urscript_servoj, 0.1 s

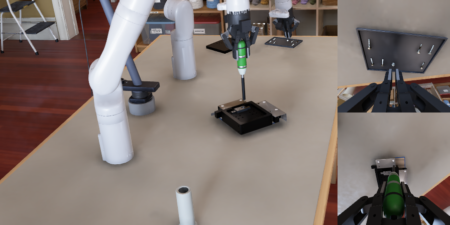R joints 27 32 -35 84 20 71 65, 387 23 232, 2 -3 -100, 77 64 0, 31. L joints -58 47 -19 98 52 31 104, 418 771 41, 6 31 -95, -98 20 0, 6. Camera 810 -1582 851, -36 82 -44, 93 35 -12
servoj([0.4672, 0.5520, -0.6072, 1.4714, 0.3531, 1.2328, 1.1420]) # right
rq_move(164) # right
servoj([-1.0048, 0.8127, -0.3285, 1.7127, 0.9001, 0.5352, 1.8133]) # left
rq_move(236) # left

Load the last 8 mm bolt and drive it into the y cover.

rq_move(254) # right
rq_move(231) # left
